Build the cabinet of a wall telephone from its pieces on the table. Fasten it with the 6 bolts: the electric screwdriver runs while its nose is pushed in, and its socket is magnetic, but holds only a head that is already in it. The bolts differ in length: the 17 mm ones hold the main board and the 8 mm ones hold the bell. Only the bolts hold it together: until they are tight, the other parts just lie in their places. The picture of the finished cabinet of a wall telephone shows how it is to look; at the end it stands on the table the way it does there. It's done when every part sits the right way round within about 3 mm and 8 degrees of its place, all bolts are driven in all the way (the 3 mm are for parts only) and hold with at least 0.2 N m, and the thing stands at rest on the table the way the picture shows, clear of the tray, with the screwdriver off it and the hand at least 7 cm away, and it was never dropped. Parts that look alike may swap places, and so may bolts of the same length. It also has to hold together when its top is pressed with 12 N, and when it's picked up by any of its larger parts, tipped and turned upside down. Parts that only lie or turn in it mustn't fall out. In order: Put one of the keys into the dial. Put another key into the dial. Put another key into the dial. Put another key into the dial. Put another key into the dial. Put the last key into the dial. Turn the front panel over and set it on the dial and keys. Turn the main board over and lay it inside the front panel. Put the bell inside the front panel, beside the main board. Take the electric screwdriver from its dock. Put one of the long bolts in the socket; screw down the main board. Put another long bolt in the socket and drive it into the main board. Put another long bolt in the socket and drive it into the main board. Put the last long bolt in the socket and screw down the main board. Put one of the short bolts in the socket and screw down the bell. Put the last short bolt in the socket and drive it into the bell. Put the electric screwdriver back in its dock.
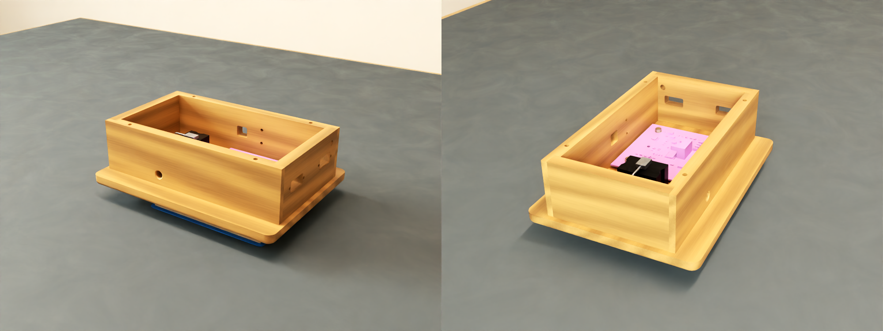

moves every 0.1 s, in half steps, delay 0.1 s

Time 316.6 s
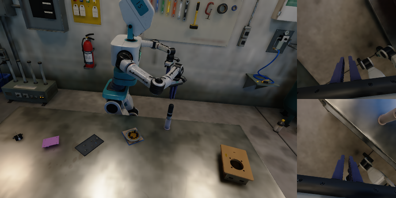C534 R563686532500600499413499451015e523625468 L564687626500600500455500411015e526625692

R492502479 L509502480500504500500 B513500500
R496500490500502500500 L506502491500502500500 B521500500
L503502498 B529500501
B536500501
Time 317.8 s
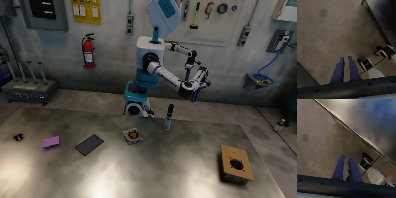C534 R615686526500600499411500454015e578625463 L619687621500600500452500412015e586625686

B570500502
R501500502 B571500502
B571500502
B569501501
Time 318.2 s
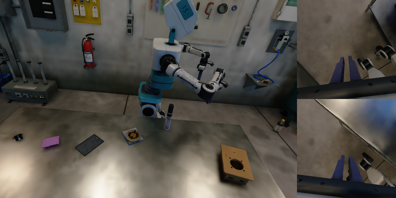C534 R647686526500600499412500453015e610625462 L650686620500600500452500412015e617625686

B567501501
B565500501
R499500498 B561500502
B556500502
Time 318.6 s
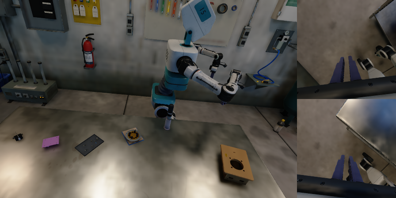C534 R676686525500600499412500453015e639625462 L679687620500600500453500412015e645625685

B552500501
B547500501
B540500501
L499500498 B533500501
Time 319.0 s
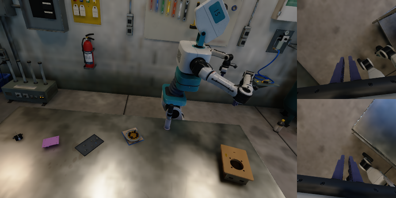C534 R696686525500600499412500452015e656625462 L699687620500600500453500412015e661625685

B527500501
B520500500
R499500498 L500500500 B513500500
hold
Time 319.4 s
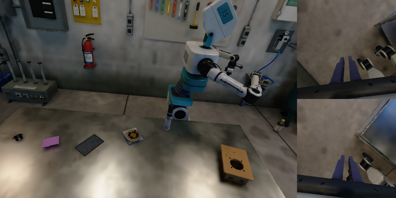C534 R709686525500600499412500452015e669625461 L711687619500600500453500412015e673625685

R498500497500502500500 L500498496500502500500 B501500493
R491500487500504500500 L505498485500504500500 B500500480
R485500469500508500500 L514500470502508499500 B500500465
R481500460502510499500 L516500459502510499500 B500500452
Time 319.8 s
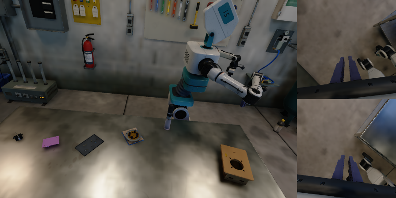C534 R708686521500600499410499456015e666625459 L714686615500600500450500414015e679626682

R476500458502512499500 L511498455500512500500 B500500442
R475500464501510502500 L508500457500510500500 B500500434
R478500474499508503500 L506500465499508498500 B500500430
R485500484500506500500 L504500476499506498500 B501500429
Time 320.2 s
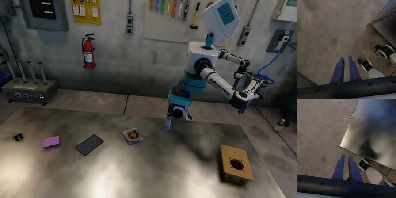C534 R689686493500600500401500483015e628624442 L721687582500600501427501431015e705626651

R491500494 L500500488 B501500432
R500500500 L501500502 B500500438
R510500508499498503500 L501500513500498500500 B500500447
R520500516498494501500 L502500525500494500500 B500500458
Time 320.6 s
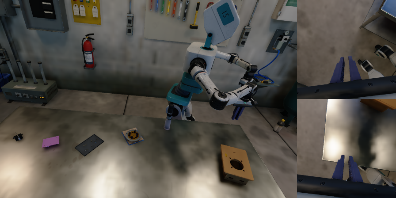C534 R671686478500600500400500503015e606624439 L721687559501600500415501447015e715626634

R530500521500490500500 L507500536500490500500 B500500472
R537500524500488500500 L507500545500490500500 B500500487
R539500527500488500500 L507500548500488500500
R535500525498490501500 L506500543498490501500
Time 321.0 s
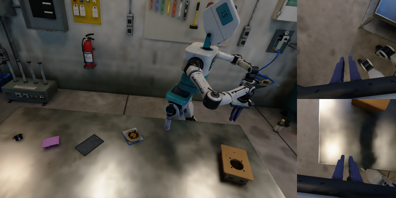C534 R668686476500600500400500506015e601625441 L720686555501600501413501450015e720626630

R522500517500494500500 L504500528498494501500
R510500508 L500500512500496500500
R504500502 L499500503
hold
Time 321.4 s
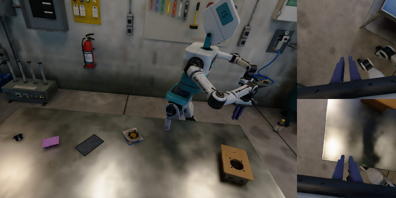C534 R673686480499600500400499500015e608626443 L721686562501600500417500445015e719626638

hold
hold
hold
R500500500 L500500500
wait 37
R497492492500504500540
R492480479500510500540
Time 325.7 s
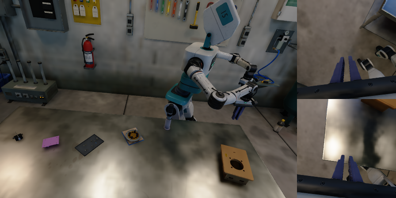C534 R674686480500600500400500501015e608626443 L721687562501600500417501445015e719626637

R484476456500522500540
R473484425500538500540
R467494405500550500540
R465498401501552502532
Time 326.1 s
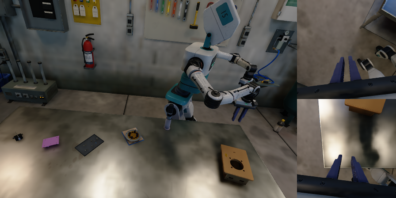C534 R668682465500600500404500528053e597623440 L721687562501600500417501445015e719626637

R467500405500552500500
R468500409498552501500
R468500409498552501500
R467498407498552501500
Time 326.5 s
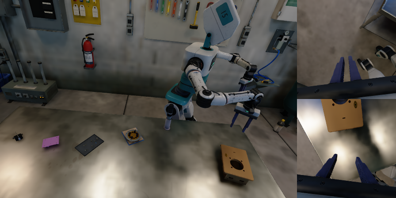C534 R662682447500600501419499559064e588622439 L721686562501600500417501445015e719626637

R466498406498552501500
R466500403500552500500e473486498
R467502400500552500500
R465500401498552501500
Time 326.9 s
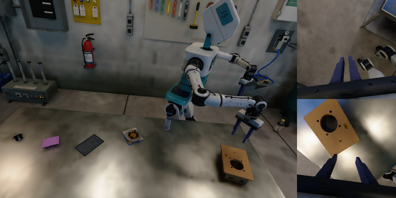C534 R654682423499600501453499588064e580619439 L721687562501600500417501445015e719627637

R466502403498550501500
R467504400497550499500
R467504400497552499500
R468504402498552501500
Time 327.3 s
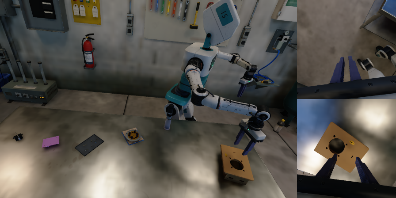C534 R647682404500600501486499599064e580619439 L721686562501600500417501445015e719626637

R472508408498548501500
R476516418497542499500
R484524441497532499500
R492532469497516502500
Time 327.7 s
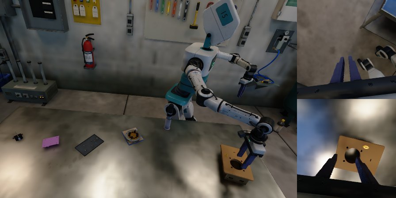C534 R640685385500600502520498598064e587620439 L721687562501600500417501445015e719627637

R501528490
R501514497
hold
hold
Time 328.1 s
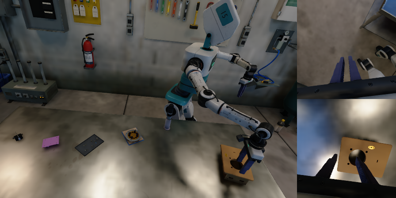C534 R640690382499600501524500597064e590621439 L721686562501600500417501445015e719627637

hold
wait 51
R502504499
R504520491500502500500
R505534485500504500500
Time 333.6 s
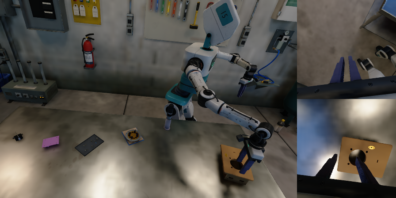C534 R640690382499600500524500597064e592622439 L721686562501600500417501445015e719627637

R502538489
R501534494
R501532497499500498500
R500532500e504506502
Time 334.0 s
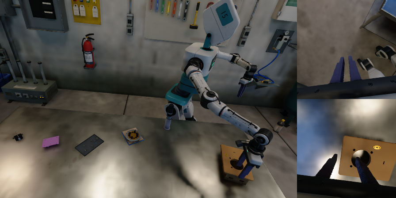C534 R641697380499600501526499597064e595624440 L721687562501600500417501445015e719627637

R500528500
R500522500
R500516500
hold
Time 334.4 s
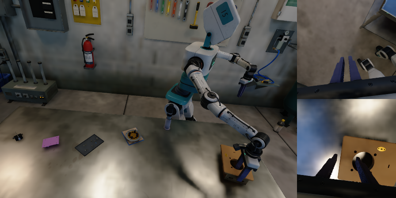C534 R641704380500600500526500597064e597626441 L721687562501600500417501445015e719626637

hold
R500500500500500500460
R500500500500500500460
R500500500500500500460
hold
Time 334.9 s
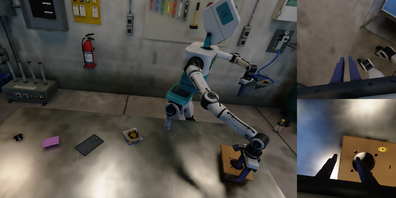C534 R641704380500600500526500597060e597626441 L721687562501600500417501445015e719626637

R500500500500500500460
R499500498500500500460
R500500500500500500490
R500500500500500500490
R500500500500500500490
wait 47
R500490500
R502468499
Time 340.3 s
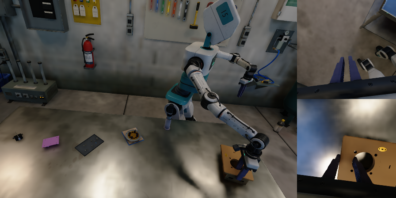C534 R641704380500600500526500597043e597626441 L721687562501600500417501445015e719626637

R503440508
R503416527
R500412548
R497420566
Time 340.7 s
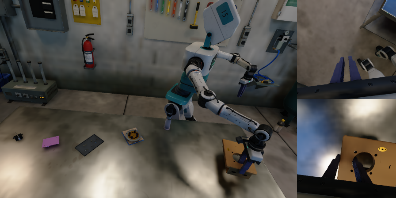C534 R641689385500600499526501597043e587621439 L721687562501600500417501445015e719626637

R496430579
R498430582
R501430583
R501430583e471476502
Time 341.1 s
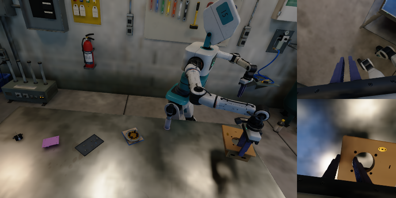C534 R641675400500600498526502597043e577618439 L721687562501600500417501445015e719626637

R500432581 Le500504500
R500428581e486482500
R500428581
R498424579
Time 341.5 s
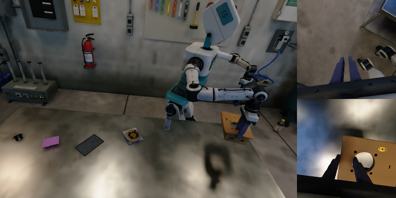C534 R640661417500600499526501597043e571614439 L721687562501600500417501445015e719626637

R495430577
R494438573
R494446565
R500456552e506480498
